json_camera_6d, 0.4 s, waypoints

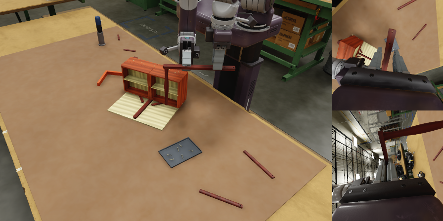R 68 -149 871, -6 64 -76, 0 76 65, 7. L 165 -155 848, 0 76 65, -6 65 -76, 32. Base. Camera 802, 0 -77 -64
{"right": {"position": [0.068, -0.149, 0.871], "rotation": [-0.998, -0.039, 0.048, 0.001, 0.764, 0.645], "gripper": 0.007}, "left": {"position": [0.165, -0.155, 0.848], "rotation": [0.998, 0.037, -0.051, -0.062, 0.646, -0.760], "gripper": 0.032}, "base": [0.000, 0.000, 0.000]}

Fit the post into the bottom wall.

{"right": {"position": [0.068, -0.150, 0.871], "rotation": [-0.998, -0.038, 0.050, 0.003, 0.761, 0.648], "gripper": 0.000}, "left": {"position": [0.166, -0.150, 0.853], "rotation": [0.997, 0.043, -0.056, -0.071, 0.643, -0.763], "gripper": 0.032}, "base": [0.000, 0.000, 0.000]}
